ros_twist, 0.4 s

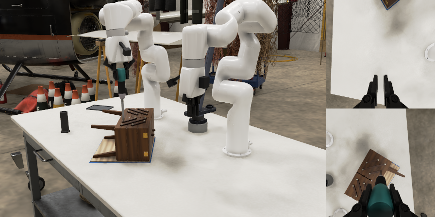R 468 57 361, 1 19 -98, 99 -13 -1, 36. L 393 425 281, 1 0 -100, -96 -27 -1, 12. Camera 1191 1366 635, -56 -78 -27, -81 58 -2

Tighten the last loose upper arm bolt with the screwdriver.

right_twist: {linear: {x: -0.005, y: -0.004, z: -0.026}, angular: {x: 0.00, y: 0.00, z: 0.00}}
right_gripper: {position: 0.027}
left_twist: {linear: {x: 0.000, y: 0.000, z: 0.000}, angular: {x: 0.00, y: 0.00, z: 0.00}}
left_gripper: {position: 0.012}
